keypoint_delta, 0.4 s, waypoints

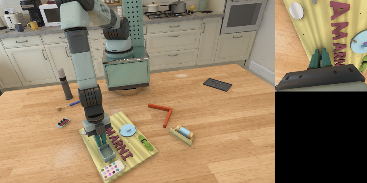R -185 544 468, 1 99 -11, 85 5 53, 12. Camera 575, -4 54 84, 100 7 0

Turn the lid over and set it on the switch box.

R469481537494498488510498484
